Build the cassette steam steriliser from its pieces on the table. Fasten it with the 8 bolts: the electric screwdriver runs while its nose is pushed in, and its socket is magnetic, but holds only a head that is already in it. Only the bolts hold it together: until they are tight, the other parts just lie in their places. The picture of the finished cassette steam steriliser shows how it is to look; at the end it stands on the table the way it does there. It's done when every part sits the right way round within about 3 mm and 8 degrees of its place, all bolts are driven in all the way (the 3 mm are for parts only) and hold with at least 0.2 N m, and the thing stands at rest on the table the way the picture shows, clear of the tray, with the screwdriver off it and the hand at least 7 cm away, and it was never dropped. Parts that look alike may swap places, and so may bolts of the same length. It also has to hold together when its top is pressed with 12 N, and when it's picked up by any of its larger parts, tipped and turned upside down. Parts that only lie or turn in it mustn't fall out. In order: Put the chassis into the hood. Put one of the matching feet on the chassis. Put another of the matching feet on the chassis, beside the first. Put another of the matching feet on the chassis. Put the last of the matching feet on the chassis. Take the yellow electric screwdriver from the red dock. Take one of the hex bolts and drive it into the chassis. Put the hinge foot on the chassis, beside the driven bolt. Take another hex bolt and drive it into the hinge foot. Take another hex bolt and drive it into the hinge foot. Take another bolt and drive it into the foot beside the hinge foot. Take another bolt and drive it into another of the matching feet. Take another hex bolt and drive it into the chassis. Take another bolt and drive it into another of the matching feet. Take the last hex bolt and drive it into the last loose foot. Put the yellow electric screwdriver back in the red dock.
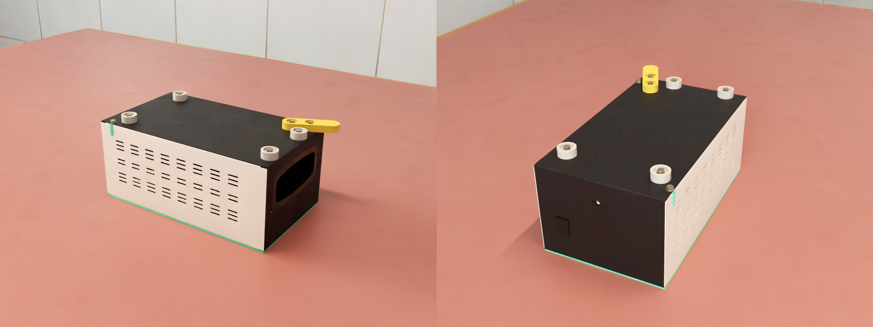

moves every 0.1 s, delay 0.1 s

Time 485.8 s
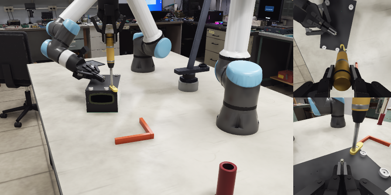C521 R452588531585536461458500409002 L464545517500600500598500520030

hold
hold
hold
hold
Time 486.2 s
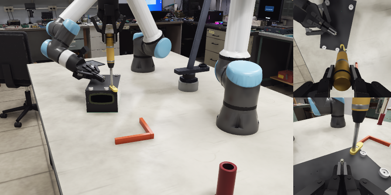C521 R452588531585536461458500409002 L464545517500600500598500519030

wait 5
R501502500
R501504500
R500504500 L500502500
R500502500 L500501500
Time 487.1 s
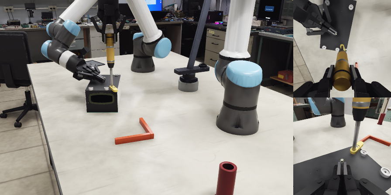C521 R452589531585536461458500409002 L464545517500600500598500519030

R500501500 L500497500
L500492500
L500485501
L499476502
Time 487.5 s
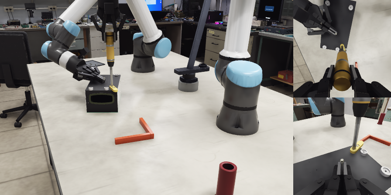C521 R452589531585536461458500409002 L464542517500600500598500519030

L495472506500501500500
L491472512500502500500
R500500501 L488478517500502500500
R500499501 L485487520501503500500
